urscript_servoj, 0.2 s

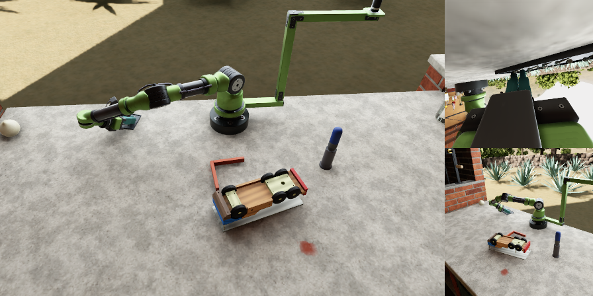R joints 55 78 -51 60 -31 121 -93, -17 -421 781, -59 58 -56, -70 -72 0, 6. Camera 1060 -115 1685, -70 6 -71, 7 100 1
servoj([0.9651, 1.3592, -0.8855, 1.0543, -0.5346, 2.1144, -1.6289])
rq_move(238)

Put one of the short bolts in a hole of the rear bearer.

servoj([0.9637, 1.3528, -0.8869, 1.0576, -0.5396, 2.1177, -1.6335])
rq_move(255)
